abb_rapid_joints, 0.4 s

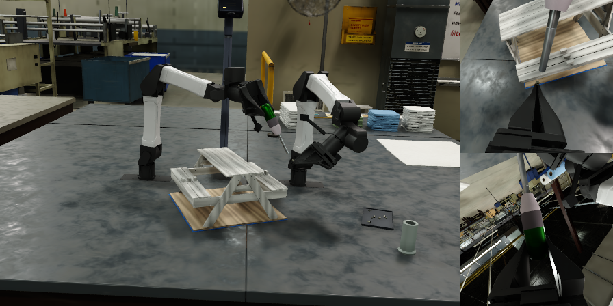R joints 76 3 103 -19 133 16, 285 154 324, 84 54 3, -53 79 31, 35. L joints -24 0 112 74 43 56, 328 256 173, 23 -70 -68, -94 0 -33, 2. Camera 1751 82 589, -96 -3 -27, -4 100 3
T_ROB_R: MoveAbsJ [75.8,3.2,103.1,-18.7,132.8,16.2], vmax, fine, tool0;
T_ROB_R: g_MoveTo 35.4;
T_ROB_L: MoveAbsJ [-24.0,-0.2,112.1,74.0,42.8,55.6], vmax, fine, tool0;
T_ROB_L: g_MoveTo 1.8;

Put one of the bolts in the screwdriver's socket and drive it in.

T_ROB_R: g_MoveTo 25.4;
T_ROB_L: MoveAbsJ [-24.0,-0.4,112.8,75.2,40.8,55.7], vmax, fine, tool0;
T_ROB_L: g_MoveTo 0.0;
